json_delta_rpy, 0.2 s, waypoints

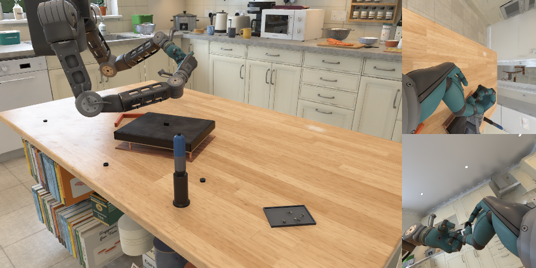R 524 -9 255, 1 100 -2, 72 1 70, 4, tips 18 34 106, 18 61 108, 7 45 64, -10 42 57. L 519 22 258, 0 -100 0, -71 0 70, 18, tips 17 -24 107, 17 -70 108, 6 -43 74, -10 -41 66. Base. Camera 341 -1560 521, 15 91 -38, 99 -17 -1

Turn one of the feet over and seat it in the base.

{"right": {"position": {"x": -1.2, "y": 11.2, "z": 3.1}, "rotation": {"roll": 1.3, "pitch": -0.5, "yaw": 0.5}, "grip": 0.00, "thumb": {"thumb_x": -0.2, "thumb_y": 3.7, "thumb_z": -1.4}, "index": {"index_x": 0.5, "index_y": -3.5, "index_z": -1.5}, "middle": {"middle_x": 0.0, "middle_y": -0.5, "middle_z": 0.4}, "ring": {"ring_x": 0.0, "ring_y": -0.4, "ring_z": 0.3}}, "left": {"position": {"x": -0.4, "y": 0.0, "z": -0.2}, "thumb": {"thumb_x": 0.0, "thumb_y": -0.7, "thumb_z": 0.0}, "index": {"index_x": 0.0, "index_y": -0.1, "index_z": 0.0}, "middle": {"middle_x": 0.0, "middle_y": -0.1, "middle_z": -0.6}, "ring": {"ring_x": 0.0, "ring_y": 0.0, "ring_z": 0.1}}, "base": {"forward": -0.1, "left": -0.1, "turn_left": 0.0}}
